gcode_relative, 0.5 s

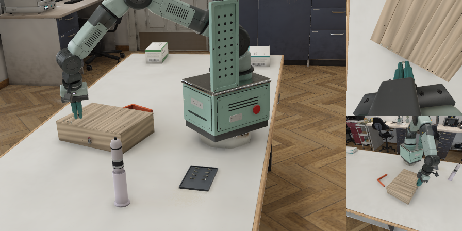R 256 485 137, 21 -10 -97, -37 -93 2, 6. Camera -1368 1002 772, 81 -46 -37, -51 -86 -5

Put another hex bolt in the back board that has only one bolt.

G91 G1 X25.5 Y8.8 Z-6.1 A-1.4 B-4.0 C-3.2 S0.1
